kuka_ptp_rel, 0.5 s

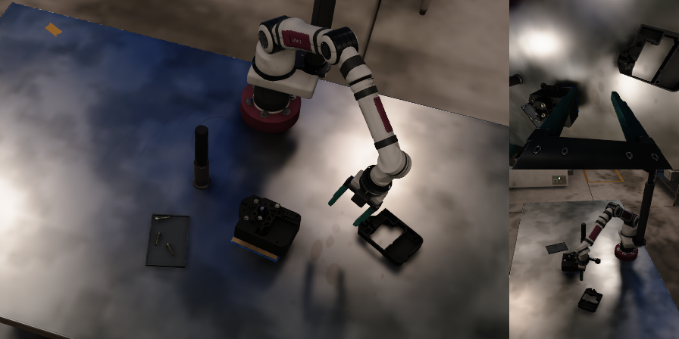R joints -45 49 73 -37 86 43, 348 280 110, -2 -30 -95, 30 91 -29, 66. Camera 1371 277 1568, -59 -13 -80, -29 96 5

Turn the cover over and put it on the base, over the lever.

PTP_REL {A1 -19.82, A2 11.45, A3 -11.04, A4 -20.82, A5 2.99, A6 32.86}
